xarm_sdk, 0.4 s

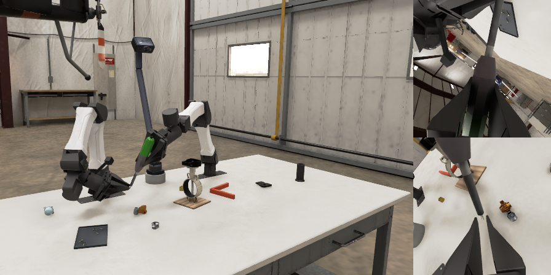R 283 -284 104, 28 82 -50, 78 -49 -38, 14. L 344 -254 208, 26 -91 -33, 79 40 -47, 30. Camera 1438 -815 511, -77 61 -17, 62 79 2
right.set_servo_cartesian([283.2, -284.2, 104.0, -142.8, -51.4, 27.2])
right.set_gripper_position(159)
left.set_servo_cartesian([344.4, -254.0, 207.6, -124.8, 54.9, 166.5])
left.set_gripper_position(343)

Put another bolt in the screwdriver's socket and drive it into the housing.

right.set_servo_cartesian([284.4, -300.7, 117.4, -148.4, -53.1, 33.0])
left.set_servo_cartesian([344.7, -207.5, 253.8, -130.0, 60.0, 163.9])
left.set_gripper_position(230)
